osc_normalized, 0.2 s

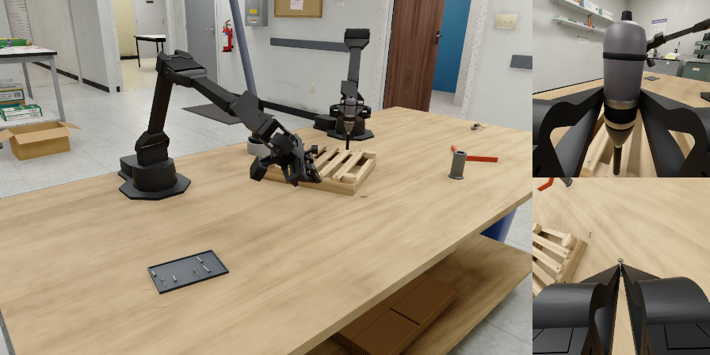R 552 -264 126, 16 67 -73, 74 -57 -36, 2. L 298 164 174, 62 -78 3, -78 -62 0, 35. Camera 1199 -961 512, -71 59 -37, 64 77 0

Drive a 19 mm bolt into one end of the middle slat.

[-0.001, 0.056, 0.014, 0.037, -0.037, 0.018, 1.00, 0.001, 0.003, 0.002, -0.004, 0.001, 0.006, 0.24]
